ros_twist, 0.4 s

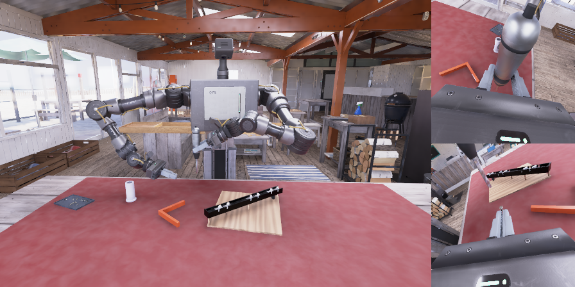R 271 -268 101, 32 90 -30, 91 -38 -16, 2. L 292 -159 240, -8 -87 -49, -100 9 1, 35. Base. Camera 1359 -188 527, -96 11 -24, 11 99 0

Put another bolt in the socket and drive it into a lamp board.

right_twist: {linear: {x: 0.022, y: 0.128, z: -0.039}, angular: {x: 0.01, y: -0.29, z: 0.07}}
right_gripper: {position: 0.000}
left_twist: {linear: {x: -0.011, y: -0.063, z: -0.043}, angular: {x: 0.00, y: 0.00, z: 0.00}}
left_gripper: {position: 0.000}
cmd_vel: {linear: {x: 0.000, y: 0.000}, angular: {z: 0.000}}
